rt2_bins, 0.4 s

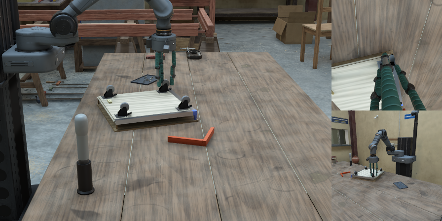R 596 -14 79, 0 1 -100, 67 74 1, 50. Base. Camera 569 -2021 649, 2 94 -33, 100 -2 -1

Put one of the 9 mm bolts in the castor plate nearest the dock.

0 127 128 143 128 128 126 156 128 128 128
